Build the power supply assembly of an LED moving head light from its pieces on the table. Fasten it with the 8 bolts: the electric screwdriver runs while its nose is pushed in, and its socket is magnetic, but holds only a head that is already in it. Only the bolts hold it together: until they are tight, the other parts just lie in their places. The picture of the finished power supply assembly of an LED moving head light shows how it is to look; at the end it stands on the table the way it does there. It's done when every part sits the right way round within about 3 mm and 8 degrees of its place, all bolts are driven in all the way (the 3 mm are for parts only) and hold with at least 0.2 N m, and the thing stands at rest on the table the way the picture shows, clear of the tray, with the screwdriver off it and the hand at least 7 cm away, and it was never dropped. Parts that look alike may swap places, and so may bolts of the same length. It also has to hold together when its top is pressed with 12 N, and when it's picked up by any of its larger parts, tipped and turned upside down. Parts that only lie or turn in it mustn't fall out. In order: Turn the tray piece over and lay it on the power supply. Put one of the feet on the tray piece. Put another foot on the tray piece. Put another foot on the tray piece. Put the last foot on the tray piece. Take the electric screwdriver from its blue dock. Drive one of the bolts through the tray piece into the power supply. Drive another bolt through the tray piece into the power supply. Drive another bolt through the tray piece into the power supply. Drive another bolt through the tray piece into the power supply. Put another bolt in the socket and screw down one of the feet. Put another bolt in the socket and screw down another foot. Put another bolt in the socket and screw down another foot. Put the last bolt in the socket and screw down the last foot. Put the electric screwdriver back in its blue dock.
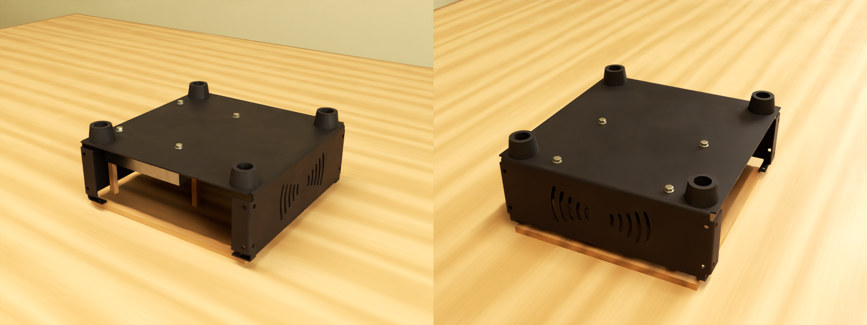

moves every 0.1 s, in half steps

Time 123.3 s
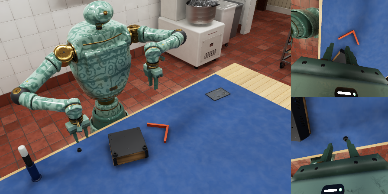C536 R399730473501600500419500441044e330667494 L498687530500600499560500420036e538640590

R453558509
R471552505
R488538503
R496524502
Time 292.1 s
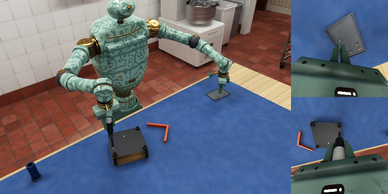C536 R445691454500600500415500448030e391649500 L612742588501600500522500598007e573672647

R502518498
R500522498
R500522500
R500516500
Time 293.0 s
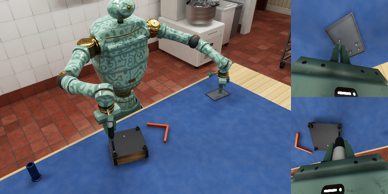C536 R445697454500600500415499448030e391653500 L612742589501600500522500598007e573672647

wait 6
R500504502
hold
R498504502500502498500
hold
R496506500
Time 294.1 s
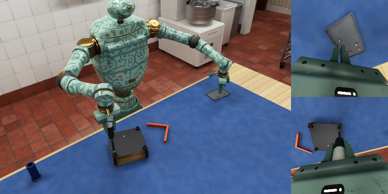C536 R445697454500600499414500448030e390653501 L612742588501600500522500598007e573672647

R498506498
R498504498
R500504498
R500504498
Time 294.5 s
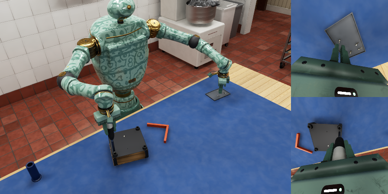C536 R445699454500600500414501449030e391653501 L612742588500600500522500598007e573672647

R502498498
R502500500
R502504502
R502506502
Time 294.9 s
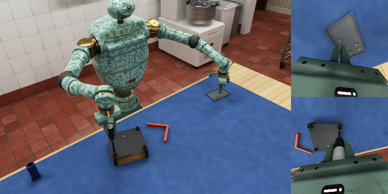C536 R446699454500600500414500449030e391654500 L612742588501600500522500598007e573672647

R500506504
hold
R498504502
R498504502
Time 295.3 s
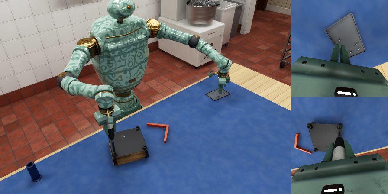C536 R445699454500600499414500449030e391654501 L612742589500600500522500598007e573672647

R498506500
hold
R500504498
hold
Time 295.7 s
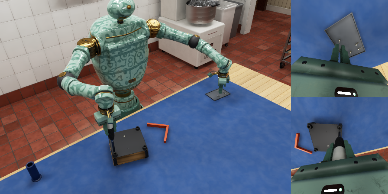C536 R445699454500600500414500449030e391654501 L612742589500600500522500598007e573672647

hold
hold
Re504528502
hold
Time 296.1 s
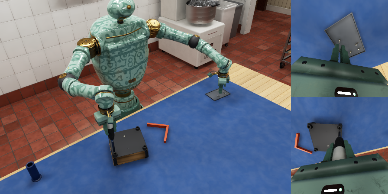C536 R445699454500600500414500449030e391656501 L612742589501600500522500598007e573672647

R500508500
hold
R500508500
R500510500
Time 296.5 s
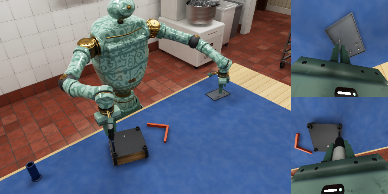C536 R445700454500600500414500449030e392657501 L612742589501600500522500598007e573673648

hold
hold
R498508500
R498510500
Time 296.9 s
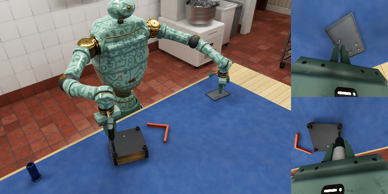C536 R445700454500600500414500449030e392657501 L612742589500600500522500598007e573673647

hold
hold
R500510500
hold
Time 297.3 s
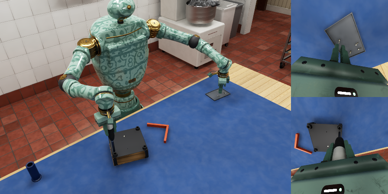C536 R445700454500600500414500449030e391658501 L612742589500600500522500598007e573673647

hold
hold
R500510500
hold
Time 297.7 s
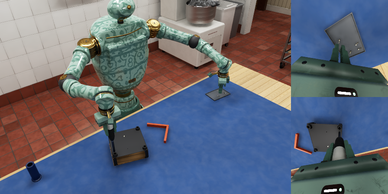C536 R445700454500600500414500449030e392658501 L612742589500600500522500598007e573673647

hold
hold
R500512498
hold
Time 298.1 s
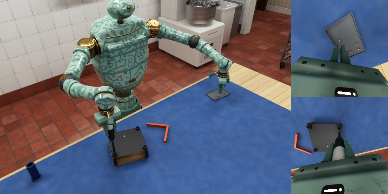C536 R445700454500600500414500449030e392658501 L612742589501600500522500598007e573673647

R500510500
hold
hold
hold
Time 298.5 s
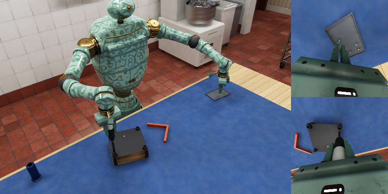C536 R445701454500600500414500449030e392658501 L612742589501600500522500598007e573673647

hold
R500510500
hold
R498510500
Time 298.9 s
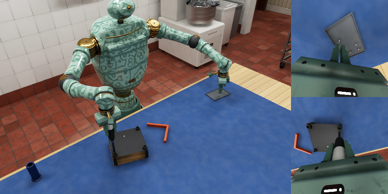C536 R445701454500600500414500449030e392658501 L612742589501600500522500598007e573673647

hold
hold
R500510500
hold
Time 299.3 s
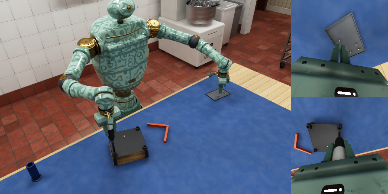C536 R445701454500600500414500449030e391658501 L612742589501600500522500598007e573673647

R500512498
hold
R500510500
hold
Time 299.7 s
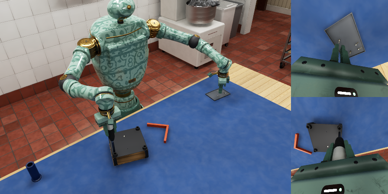C536 R445701454500600500414500448030e392658501 L612742589501600500522500598007e573673648

hold
hold
R500510500
hold
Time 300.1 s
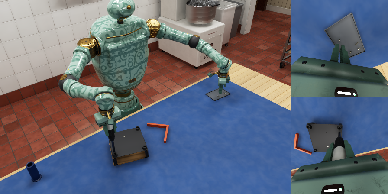C536 R445701454500600500414500449030e392658501 L612742589501600500522500598007e573673647

hold
R498512500
hold
hold
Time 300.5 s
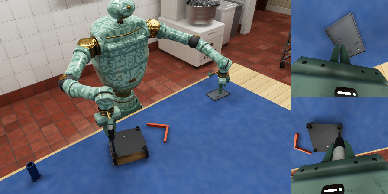C536 R445701454500600500415500448030e391658501 L612742589501600500522500598007e573673648

R500510498500500500500
hold
hold
hold
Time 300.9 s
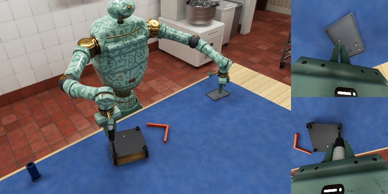C536 R445701454500600500415500448030e392658501 L612742589501600500522500598007e573673647

hold
Re504524504
hold
hold
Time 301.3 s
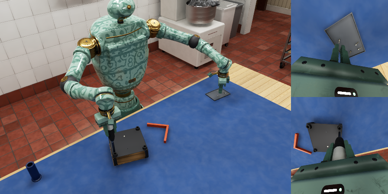C536 R445701454500600500415500448030e393660501 L612742589501600500522500598007e573672647

hold
hold
hold
hold
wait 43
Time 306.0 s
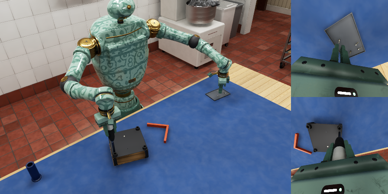C536 R445701454500600500415500448030e393660501 L612742589501600500522500598007e573672647

hold
hold
hold
hold
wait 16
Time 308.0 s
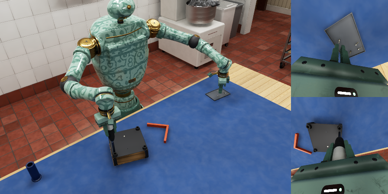C536 R445701454500600500415500448030e393660501 L612742589501600500522500598007e573672647

hold
hold
hold
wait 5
L498500500
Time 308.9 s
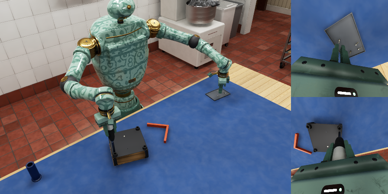C536 R445701454500600500415500448030e393660501 L612742589501600500522500598007e573672647

L496502500
L492508499
L486512499
L484514498
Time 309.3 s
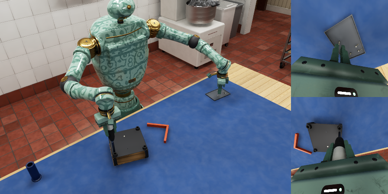C536 R445701454500600500415500448030e393660501 L611743589501600500522500598007e573673648

L484514500
L486514501
L490508501
L494504499500500502504
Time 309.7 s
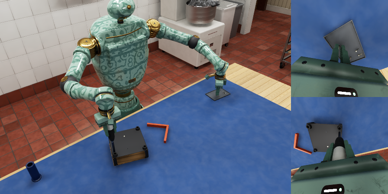C536 R445701454500600500415500448030e393660501 L608746589501600500522500598007e572674649

hold
hold
hold
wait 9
L500504500
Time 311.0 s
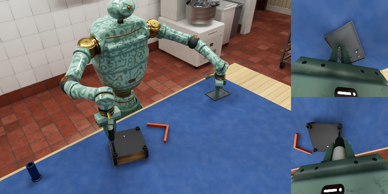C536 R445701454500600500415500448030e393660501 L608746589500600500522500598011e572674649

L500508500
L500514498
L500516498
L498514500
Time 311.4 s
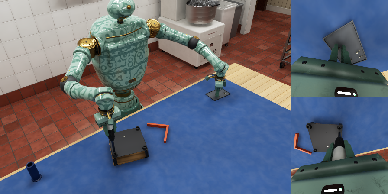C536 R445701454500600500415500448030e393660501 L608749589500600500522500598011e572675648

L498510500
hold
hold
L500502498500500500489
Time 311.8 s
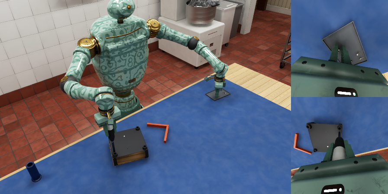C536 R445701454500600500415500448030e393660501 L608750589500600500522500598011e572676648

hold
hold
hold
hold
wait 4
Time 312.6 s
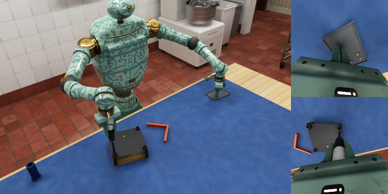C536 R445701454500600500415500448030e393660501 L608750589500600500522500598006e572676648

hold
hold
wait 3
L498500502
L496500504
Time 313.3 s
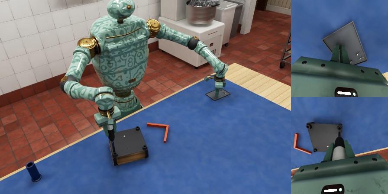C536 R445701454500600500415500448030e392660501 L607750589500600500522500598006e572676649

L493498505
L493498507502500500514
L497498506502500500505
hold
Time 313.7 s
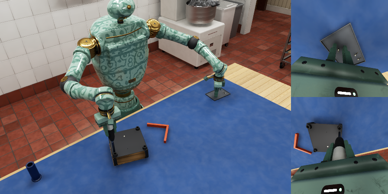C536 R445701454500600500415500448030e393660501 L607750590500600501522499598011e572676650

hold
hold
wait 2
L500496498
L500492498
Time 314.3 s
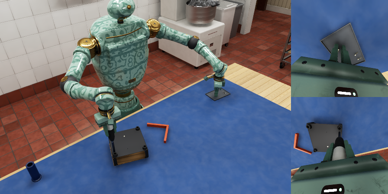C536 R445701454500600500415500448030e393660501 L607749590500600501522499598011e572675650

L502486498
L504482498
L511476495
L515476495
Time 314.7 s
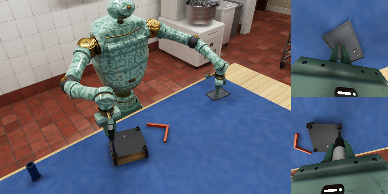C536 R445701454500600500415500448030e393660501 L608745590500600500522500598011e573674650

L515478495
L515482495
L510488497
L506494499
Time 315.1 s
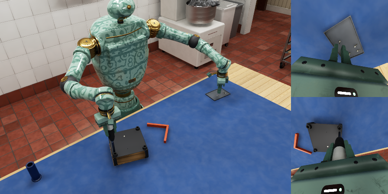C536 R445701454500600500415500448030e393660501 L611742589500600500522500598011e573673649

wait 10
L500498498
hold
hold
hold
hold
hold
L500500500
hold
hold
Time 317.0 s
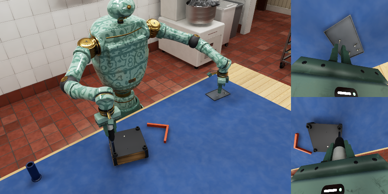C536 R445701454500600500415500448030e393660501 L611742589500600501522499598011e573672648

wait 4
L498504498500498500500
L498510498500496500500
L500516498500492500500
L502522498500490500500
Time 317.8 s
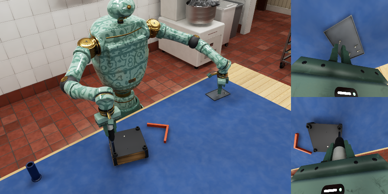C536 R445701454500600500415500448030e393660501 L611744589500600501519500598011e573673648

L500528498500488500500
L500530498500488498500
L500524498
L500514500
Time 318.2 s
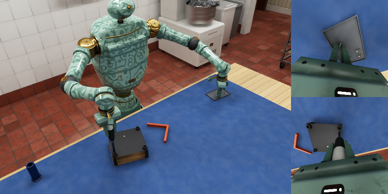C536 R445701454500600500415500448030e393660501 L611749589500600501511499599011e572676646

hold
hold
L498500498500500500489
hold
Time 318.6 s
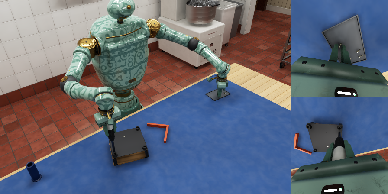C536 R445701454500600500415500448030e393660501 L611750589500600500511500599007e572676646

hold
L500500500
hold
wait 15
R500504500 L500492498
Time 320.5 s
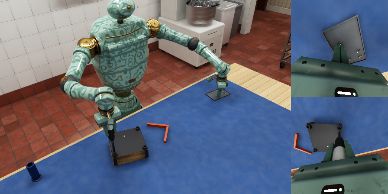C536 R445701454500600500415500448030e393660501 L611750589500600500512500599002e572676646

R500494500 L500482498
R502474502 L494464495498506500500
R507456509498496500500 L487448493494516499500
R523440529498488500500 L464444482487542493500
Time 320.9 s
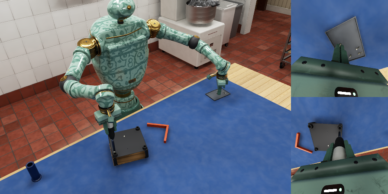C536 R446696454500600500415500447030e393658501 L610743588501600499517501599002e573673649

R541444551500482500500 L439452471481570486500
R555462566500476500500 L423466464478586482500
R564480575500472500500 L422478462478594476500
R568488582502468500500 L428486462479596470500
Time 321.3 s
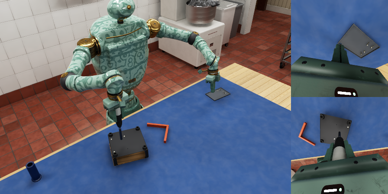C536 R457688467500600499425499434030e395654500 L596735581509598481569507572002e573671660

R568486582502464500500 L431488465480596464500
R568486582502460500500 L433488467482592458500e495496532
R568486582500460498500 L435486467483590454500
R566486581500460498500 L437486467485588448500
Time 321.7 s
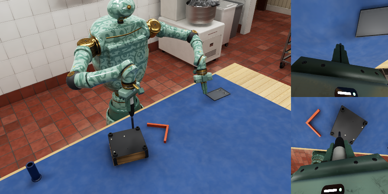C536 R470686482500600499443499418030e404653500 L584733574517591462598490520002e571671667

R566486581500458500500 L439488469488584442500
R566486581502456500500 L441488470490580439500
R566486579502456500500e561484508 L443486470491578435500
R564486579500458500500 L443484470493574429500
